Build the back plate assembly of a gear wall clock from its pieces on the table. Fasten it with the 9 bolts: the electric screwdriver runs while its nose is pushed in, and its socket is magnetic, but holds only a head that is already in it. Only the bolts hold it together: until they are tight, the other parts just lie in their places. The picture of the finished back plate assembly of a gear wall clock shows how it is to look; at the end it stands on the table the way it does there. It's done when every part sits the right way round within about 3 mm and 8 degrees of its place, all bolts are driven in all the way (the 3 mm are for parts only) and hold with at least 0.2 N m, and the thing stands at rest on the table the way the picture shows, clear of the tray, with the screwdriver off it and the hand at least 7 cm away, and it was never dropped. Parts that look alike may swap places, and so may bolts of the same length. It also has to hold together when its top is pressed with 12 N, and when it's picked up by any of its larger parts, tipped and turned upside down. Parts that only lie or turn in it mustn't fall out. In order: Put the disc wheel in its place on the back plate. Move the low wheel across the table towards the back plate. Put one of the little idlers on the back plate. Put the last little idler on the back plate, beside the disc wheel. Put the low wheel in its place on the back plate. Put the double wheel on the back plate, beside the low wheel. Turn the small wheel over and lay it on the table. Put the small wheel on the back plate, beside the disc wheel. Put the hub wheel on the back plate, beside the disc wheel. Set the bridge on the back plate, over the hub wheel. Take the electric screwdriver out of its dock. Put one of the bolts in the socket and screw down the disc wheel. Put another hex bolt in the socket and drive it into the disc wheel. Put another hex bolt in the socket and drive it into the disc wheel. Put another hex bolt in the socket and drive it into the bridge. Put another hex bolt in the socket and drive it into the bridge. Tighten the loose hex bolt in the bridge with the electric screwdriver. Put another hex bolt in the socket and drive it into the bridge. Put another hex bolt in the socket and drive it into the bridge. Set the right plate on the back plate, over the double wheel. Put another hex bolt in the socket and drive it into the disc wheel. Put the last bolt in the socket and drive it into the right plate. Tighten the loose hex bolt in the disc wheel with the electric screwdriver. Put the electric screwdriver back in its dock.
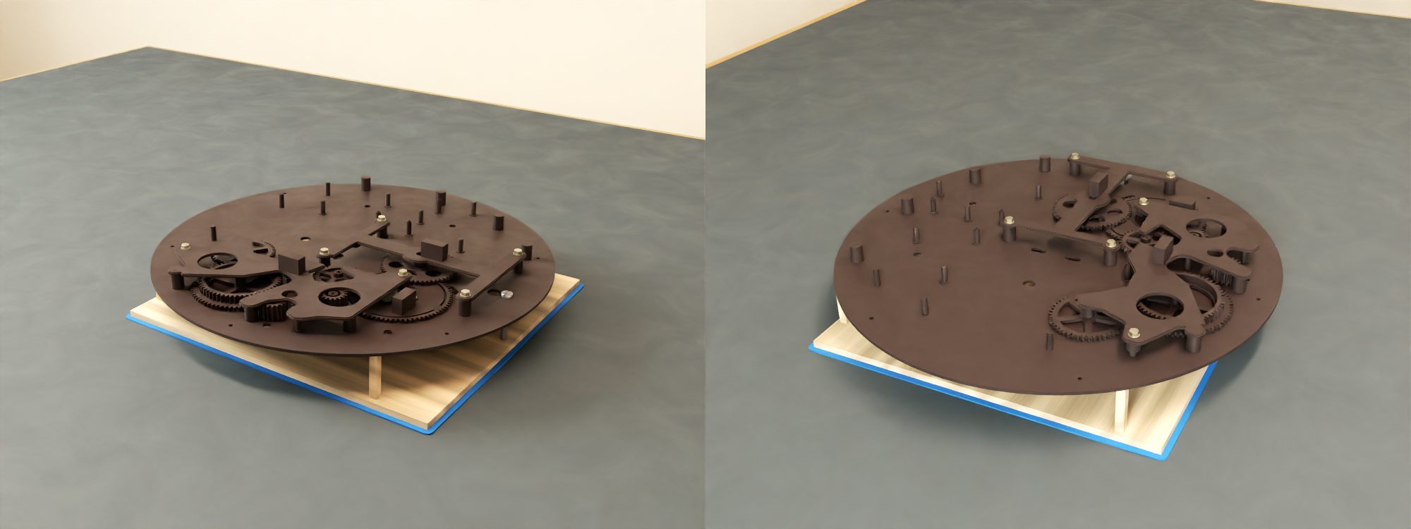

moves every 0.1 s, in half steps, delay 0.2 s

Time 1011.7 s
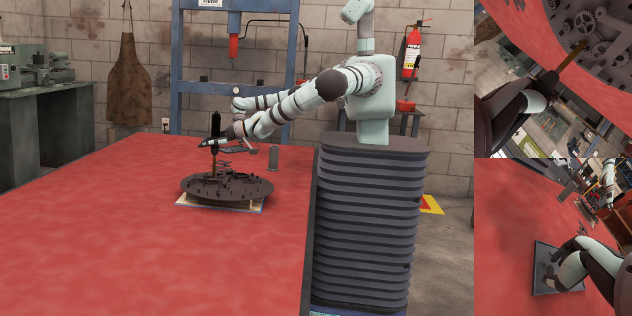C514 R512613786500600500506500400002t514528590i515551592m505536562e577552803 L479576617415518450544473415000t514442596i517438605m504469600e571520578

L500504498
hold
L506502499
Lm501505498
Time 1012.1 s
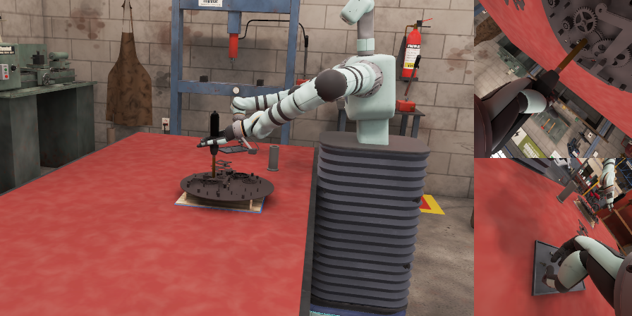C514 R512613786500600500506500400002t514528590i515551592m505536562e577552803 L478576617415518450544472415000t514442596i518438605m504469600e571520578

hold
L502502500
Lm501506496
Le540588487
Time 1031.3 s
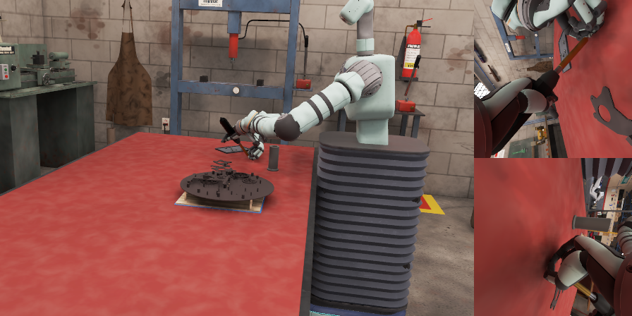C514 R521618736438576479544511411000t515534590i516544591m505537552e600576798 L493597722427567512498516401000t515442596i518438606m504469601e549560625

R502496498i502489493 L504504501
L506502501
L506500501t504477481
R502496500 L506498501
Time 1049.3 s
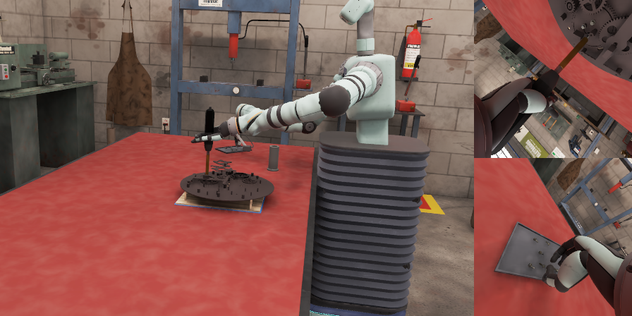C514 R508613772501600501482499598001t515529591i515550592m505537562e586579762 L473573617415516450545474415000t514442596i517438605m504468601e574530577

L498496502
L500498502
hold
L505498503
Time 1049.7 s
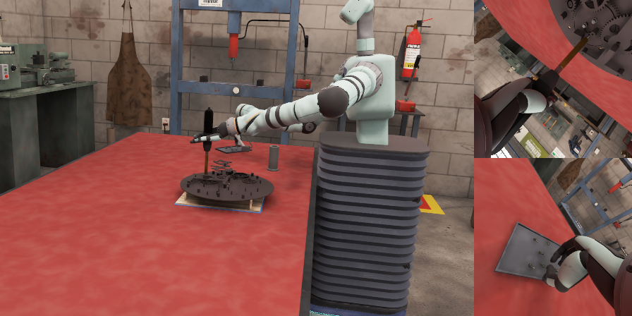C514 R508613772501600501482499598001t515529591i515550592m505537562e586579762 L472573617415516450545474415000t514442596i517438605m504468601e574531577

hold
L504500501
L502502500t504477480
L502504500
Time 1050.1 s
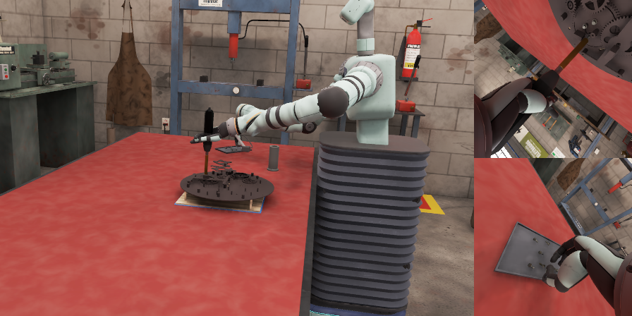C514 R508613772501600501482499598001t515529591i515550592m505537562e586579762 L473573617415516450545474415000t514442596i517438605m504468601e574531577

hold
Lt504478481
hold
hold
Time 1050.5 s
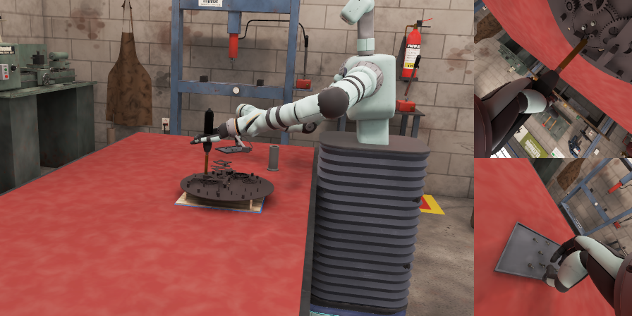C514 R508613772501600501482499598001t515529591i515550592m505537562e585579762 L473574617415517450545475414000t514442596i517438605m504468601e574531577

hold
L505494503
hold
hold
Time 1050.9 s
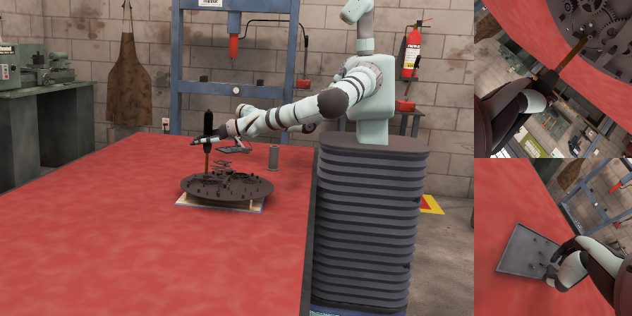C514 R508613772501600501482499598001t515529591i515550592m505537562e586579762 L473575617415517450545474415000t514442596i517438605m504468601e574532577

hold
hold
hold
hold
hold
hold
hold
hold
hold
Lt504478482
hold
hold
hold
hold
hold
hold
Lt504477481
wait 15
Lt504477480
hold
hold
Lt504478481
hold
hold
hold
hold
hold
hold
hold
hold
Lm501506496
hold
hold
Lm501505497
hold
L502500502
L502506502
L504512501
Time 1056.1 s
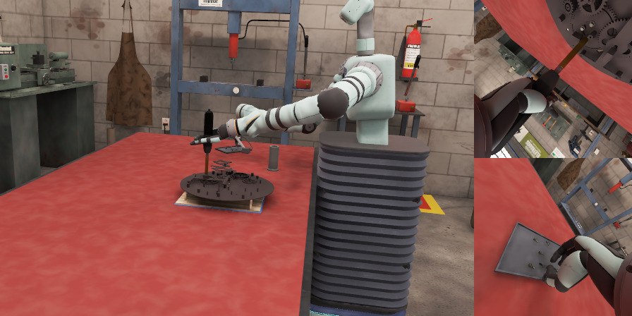C514 R508613772501600501482499598001t515529591i515550592m505537562e586579762 L473575617415516450545474415000t514442596i517438605m504469601e574532578

hold
L502506500
hold
L500504500
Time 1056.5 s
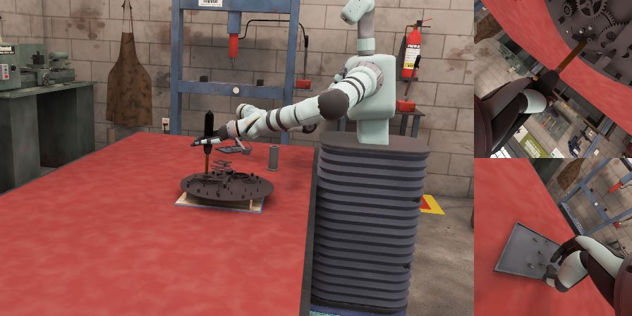C514 R508613772501600501482499598001t515529591i515550592m505537562e585579762 L473576617415517450545475414000t514442596i517438605m504469601e574533578

L498504500
hold
L502504500
L504504497
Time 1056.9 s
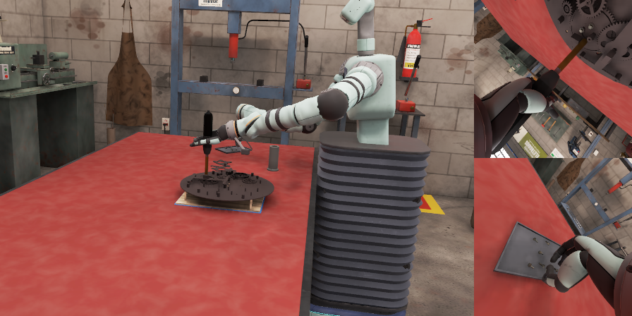C514 R508613772501600501482499598001t515529591i515550592m505537562e585579762 L472576617415517450545475414000t514442596i517438605m504469601e573533578

L504502497
L506502499
L506504499
L506504501
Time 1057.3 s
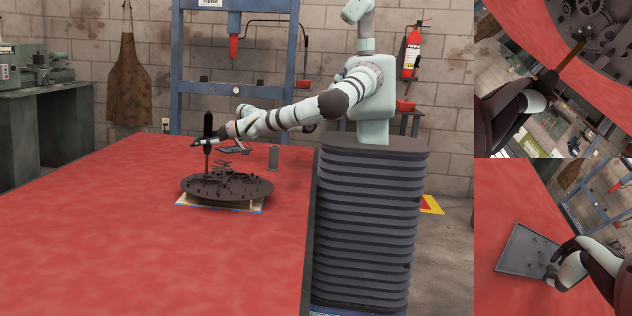C514 R508613772501600501482499598001t515529591i515550592m505537562e585579762 L473576617415518450545475414000t514442596i517438605m504469601e574533578

L507504503
L505502503
L503504506
hold
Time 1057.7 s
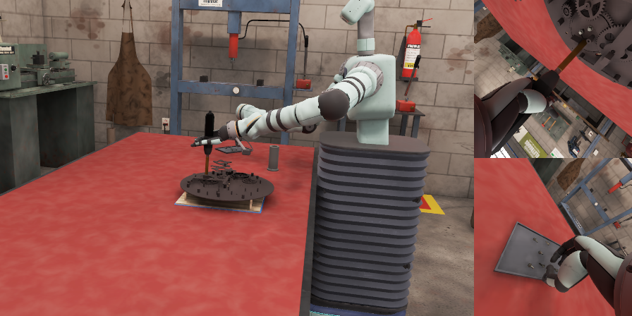C514 R508613772501600501482499598001t515529591i515550592m505537562e585579762 L473576617415517450545475414000t514442596i517438605m504469601e574533578

L501504504
L499502504
L498504502
L500504500
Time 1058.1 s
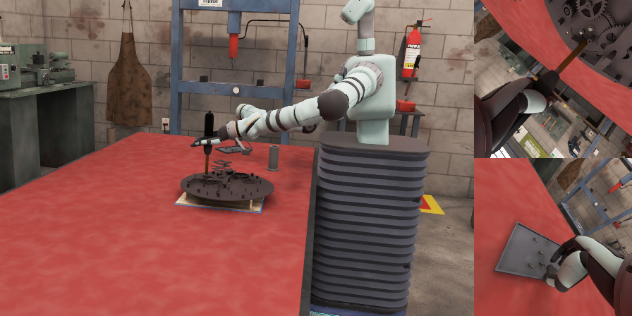C514 R508613772501600501482499598001t515529591i515550592m505537562e585579762 L473576618415517450545474414000t514442596i517438605m504469601e573533578

L500504498
L502502498
L506504499t505478482
L506504501
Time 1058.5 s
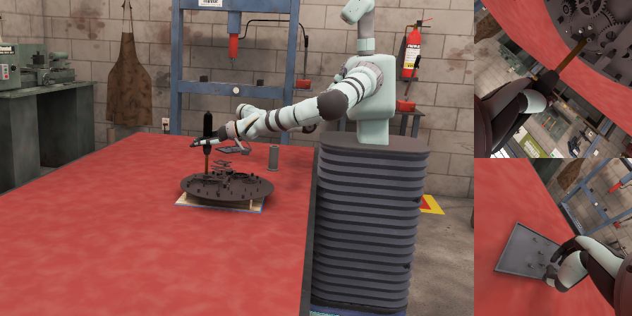C514 R508613772501600501482499598001t515529591i515550592m505537562e585579762 L472576617415517450545474414000t514442596i517438605m504469601e573533578

Lm500504498
hold
Lt504477481
Lm501505497e530576507
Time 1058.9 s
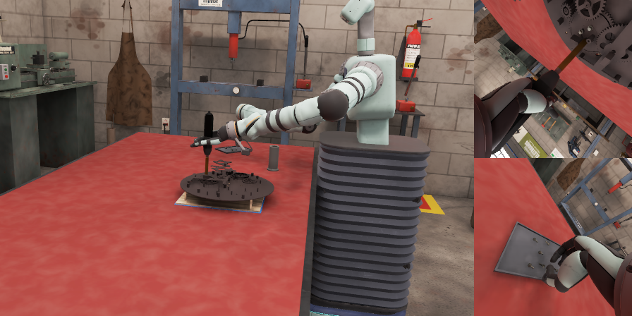C514 R508613772501600501482499598001t515529591i515550592m505537562e585579762 L473576617415517450545475414000t515442596i517438605m504468601e574533578

hold
L505504495
hold
R500502500498504502500 L502504502
